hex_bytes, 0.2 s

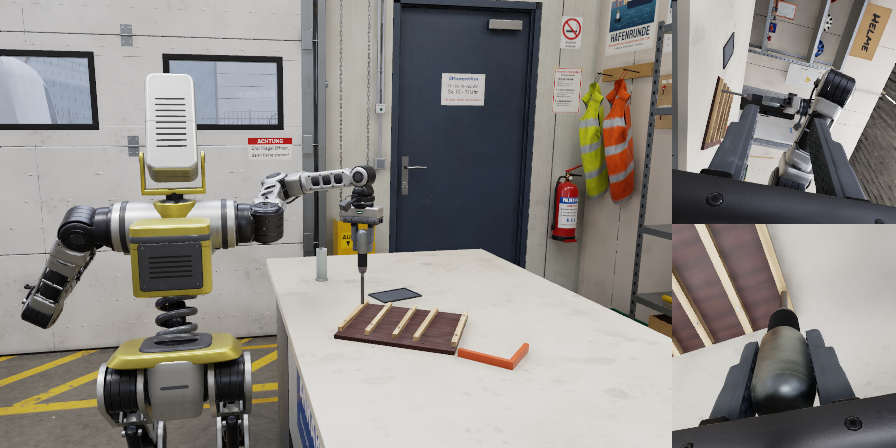R 79 344 1546, 1 100 0, -90 1 43, 35. L -539 330 1658, 98 0 19, 0 -100 0, 40. Base. Camera 1301, 0 17 98, 100 0 0

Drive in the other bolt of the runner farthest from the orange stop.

8007FD807800800800C54800800800800800800A2D800800800
